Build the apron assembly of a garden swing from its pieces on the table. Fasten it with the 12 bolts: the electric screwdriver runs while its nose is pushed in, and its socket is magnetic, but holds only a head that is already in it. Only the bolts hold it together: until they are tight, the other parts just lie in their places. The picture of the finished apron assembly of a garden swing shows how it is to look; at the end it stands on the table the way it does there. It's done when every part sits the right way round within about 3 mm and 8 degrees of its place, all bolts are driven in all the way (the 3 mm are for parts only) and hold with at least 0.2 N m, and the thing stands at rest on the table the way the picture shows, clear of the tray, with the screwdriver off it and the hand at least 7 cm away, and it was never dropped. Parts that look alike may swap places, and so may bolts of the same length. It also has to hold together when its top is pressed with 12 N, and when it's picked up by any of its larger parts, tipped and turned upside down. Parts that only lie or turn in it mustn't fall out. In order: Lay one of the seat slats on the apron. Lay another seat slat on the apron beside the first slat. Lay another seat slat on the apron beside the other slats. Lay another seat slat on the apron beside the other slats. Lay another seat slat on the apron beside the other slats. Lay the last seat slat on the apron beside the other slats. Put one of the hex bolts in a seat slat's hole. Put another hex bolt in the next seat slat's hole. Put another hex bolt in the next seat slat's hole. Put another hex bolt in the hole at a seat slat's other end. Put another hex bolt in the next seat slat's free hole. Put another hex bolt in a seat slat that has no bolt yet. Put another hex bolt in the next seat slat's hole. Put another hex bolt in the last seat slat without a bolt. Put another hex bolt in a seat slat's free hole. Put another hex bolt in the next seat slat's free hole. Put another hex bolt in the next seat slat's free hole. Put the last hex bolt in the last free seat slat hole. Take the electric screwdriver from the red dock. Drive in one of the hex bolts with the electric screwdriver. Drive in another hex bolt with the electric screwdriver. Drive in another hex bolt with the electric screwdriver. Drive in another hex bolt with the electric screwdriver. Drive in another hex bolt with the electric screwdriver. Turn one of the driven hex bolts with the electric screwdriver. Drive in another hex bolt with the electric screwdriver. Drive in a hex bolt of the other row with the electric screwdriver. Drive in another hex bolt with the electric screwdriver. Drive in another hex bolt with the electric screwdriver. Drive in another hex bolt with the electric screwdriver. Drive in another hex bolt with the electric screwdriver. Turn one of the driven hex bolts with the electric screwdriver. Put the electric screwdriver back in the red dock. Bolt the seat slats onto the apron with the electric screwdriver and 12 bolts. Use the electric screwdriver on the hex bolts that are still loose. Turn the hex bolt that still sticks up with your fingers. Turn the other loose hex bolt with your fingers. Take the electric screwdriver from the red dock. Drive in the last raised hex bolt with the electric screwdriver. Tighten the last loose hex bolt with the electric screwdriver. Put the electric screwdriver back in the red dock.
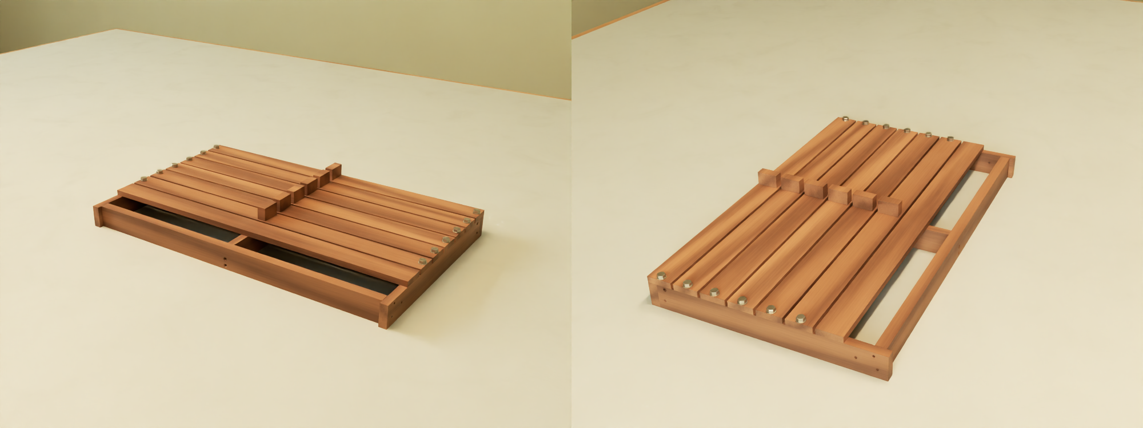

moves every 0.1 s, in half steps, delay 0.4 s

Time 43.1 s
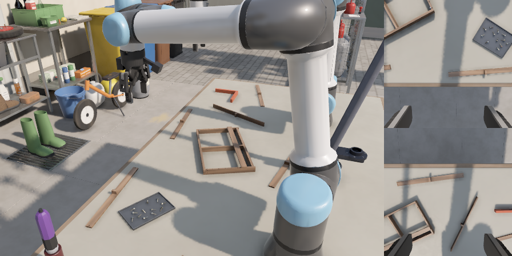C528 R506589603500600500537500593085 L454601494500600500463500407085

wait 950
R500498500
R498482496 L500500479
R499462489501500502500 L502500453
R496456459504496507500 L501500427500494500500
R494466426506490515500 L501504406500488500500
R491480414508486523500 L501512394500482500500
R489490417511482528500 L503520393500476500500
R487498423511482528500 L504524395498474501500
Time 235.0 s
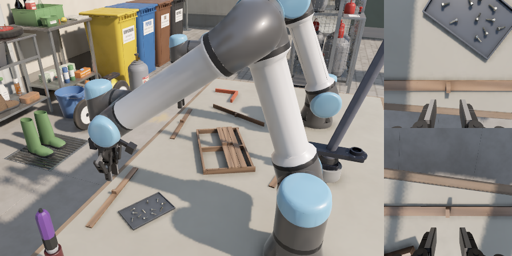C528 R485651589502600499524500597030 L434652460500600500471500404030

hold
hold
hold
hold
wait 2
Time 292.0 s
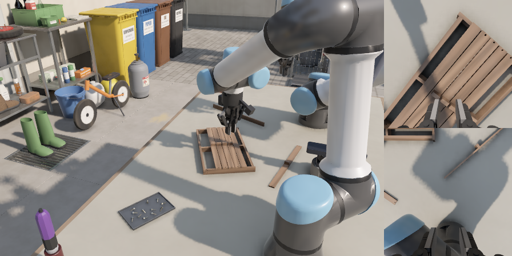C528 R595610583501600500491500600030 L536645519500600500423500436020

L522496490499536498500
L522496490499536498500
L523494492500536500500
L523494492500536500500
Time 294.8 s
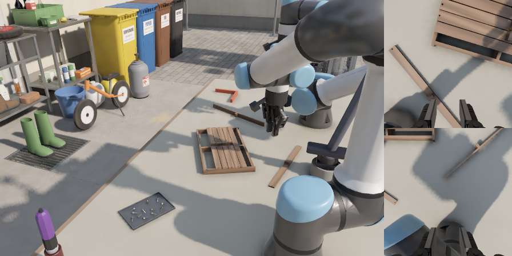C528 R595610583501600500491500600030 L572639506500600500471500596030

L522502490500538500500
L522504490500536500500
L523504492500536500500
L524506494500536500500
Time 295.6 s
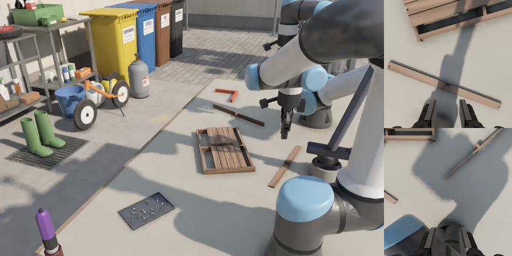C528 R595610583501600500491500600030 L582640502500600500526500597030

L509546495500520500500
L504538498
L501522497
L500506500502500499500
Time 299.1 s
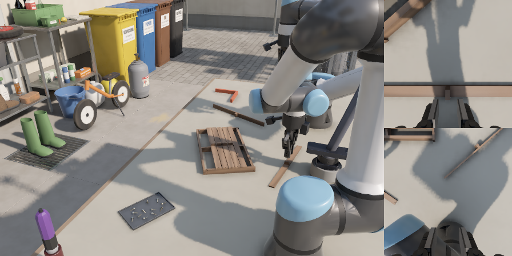C528 R595610583501600500491500600030 L586661500500600500554500584024

L500516500
L500508500503500501476
L500504500
L500502500500500500500
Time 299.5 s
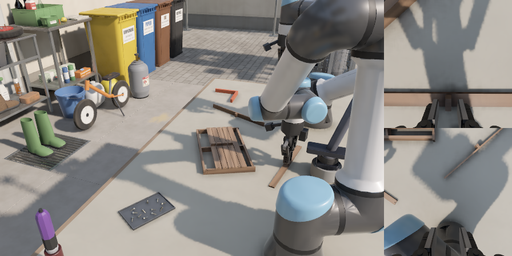C528 R595610583501600500491500600030 L586667500500600499554501584024

hold
hold
hold
hold
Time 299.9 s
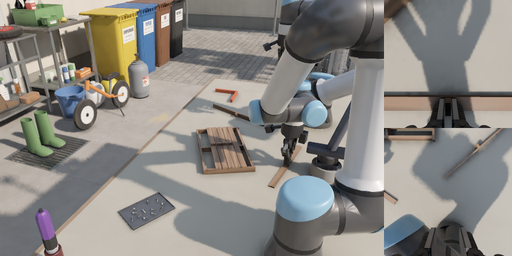C528 R595610583501600500491500600030 L586668500500600500554500584007

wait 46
L500498500
L499480498
L496458500
L477442508500496500500
L456438515498490501500
L432444521498482501500
L416458526498478501500
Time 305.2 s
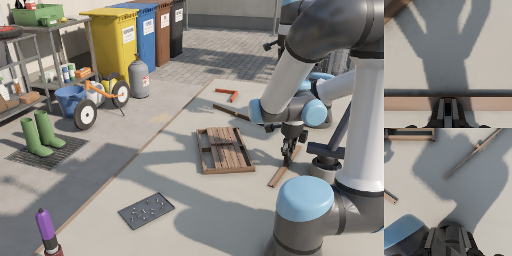C528 R595610583501600500491500600030 L586665500500600500554500584007

L406470529500476500500
L401478531500476500500
L404484532498476501500
L409486534499476503500
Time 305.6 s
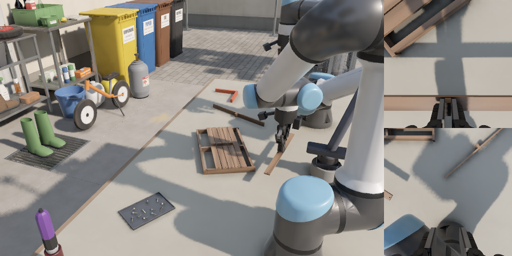C528 R595610583501600500491500600030 L575653504500600500546500589007

L409486534501476502500
L405488534501476502500
L406490533501474502500
L408494532501474502500
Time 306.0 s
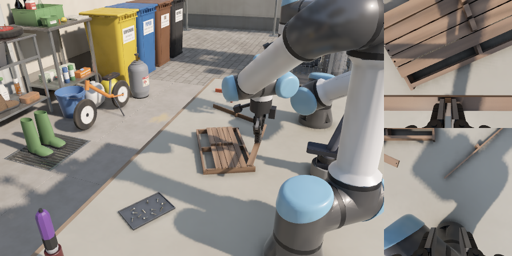C528 R595610583501600500491500600030 L554648510501600499529501596007

L407500530501476502500
L407506530501478502500
L423522526501480502500
L441540521500486500500
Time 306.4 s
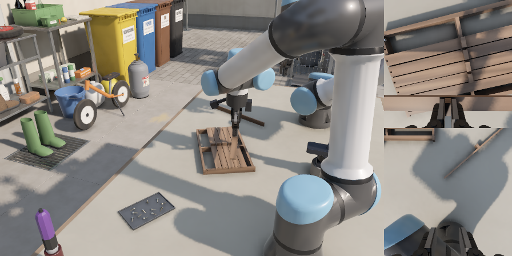C528 R595610583501600500491500600030 L534645518500600500510500599007

L466548512500492500500
L489544504
L500528500
L502510499501500502500
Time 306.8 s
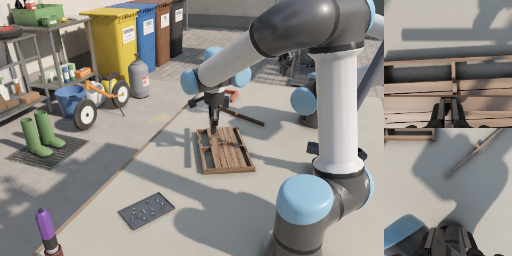C528 R595610583501600500491500600030 L516649524500600500494500600007

hold
hold
hold
hold
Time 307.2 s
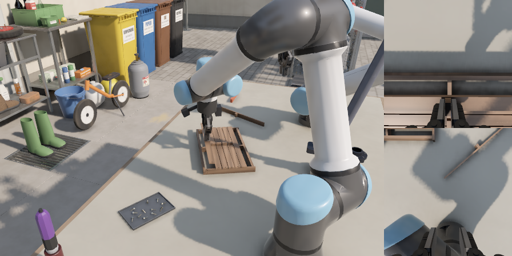C528 R595610583501600500491500600030 L512656525500600500492500600007

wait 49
L501504502
L502512504
L504516503
L504516503499500498500
L501514502
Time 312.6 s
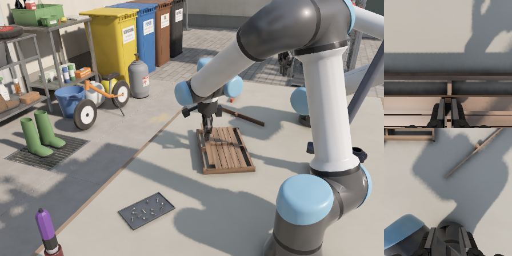C528 R595610583501600500491500600030 L513656525500600500492500600007

L500512500
L500506500
hold
L500500500
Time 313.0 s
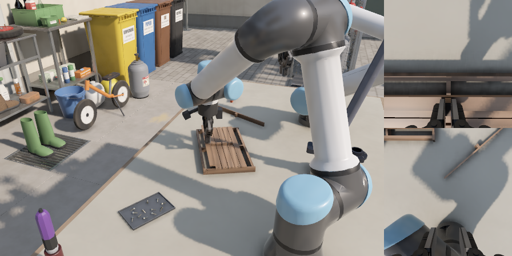C528 R595610583501600500491500600030 L513660526501600499492501600007

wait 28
L500504500
L500508500
L500508500
L500506500
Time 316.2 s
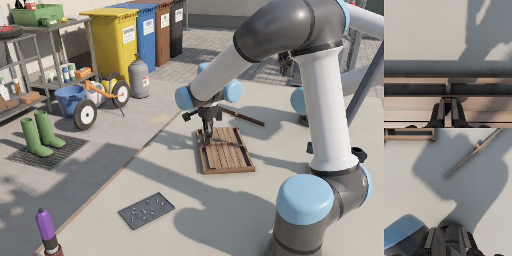C528 R595610583501600500491500600030 L513661526501600499492501600007

L500504500
L500504500500500500514
L500504500500500500513
hold
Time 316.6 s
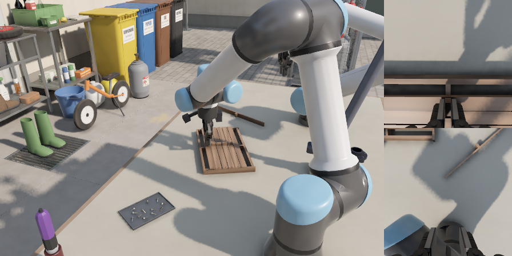C528 R595610583501600500491500600030 L513662526501600499492501600007

hold
hold
hold
hold
